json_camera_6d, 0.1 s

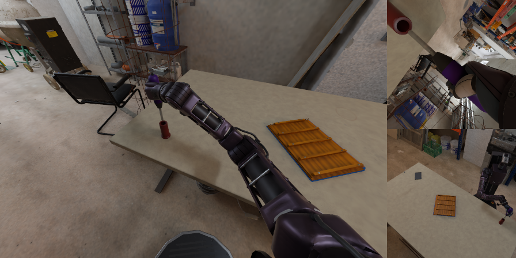R -144 -166 540, -6 -58 81, -97 21 8, 0, tips 13 44 99, 18 47 103, 4 30 99, -10 41 102, -22 38 89. Base. Head -5 45. Camera 513, 0 -70 -71
{"arm": {"position": [-0.144, -0.166, 0.540], "rotation": [0.215, 0.786, 0.580, -0.975, 0.211, 0.075], "gripper": 0.000, "thumb": [0.013, 0.044, 0.099], "index": [0.018, 0.047, 0.103], "middle": [0.004, 0.030, 0.099], "ring": [-0.010, 0.041, 0.102], "little": [-0.022, 0.038, 0.089]}, "base": [0.000, 0.000, 0.000], "head": [-0.091, 0.794]}

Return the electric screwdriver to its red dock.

{"arm": {"position": [-0.144, -0.156, 0.551], "rotation": [0.222, 0.790, 0.572, -0.973, 0.216, 0.078], "gripper": 0.000, "thumb": [0.018, 0.062, 0.089], "index": [0.016, 0.028, 0.093], "middle": [0.004, 0.028, 0.097], "ring": [-0.010, 0.041, 0.102], "little": [-0.022, 0.037, 0.089]}, "base": [0.000, 0.000, 0.000], "head": [-0.092, 0.794]}
